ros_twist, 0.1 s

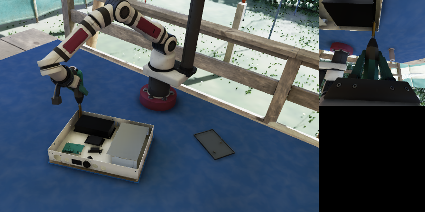R 336 -146 155, -62 -20 -76, 29 -96 1, 34. Camera 969 546 768, -71 -39 -58, -54 84 9

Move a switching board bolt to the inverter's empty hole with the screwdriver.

twist: {linear: {x: 0.006, y: 0.006, z: -0.010}, angular: {x: 0.00, y: 0.00, z: 0.00}}
gripper: {position: 0.000}
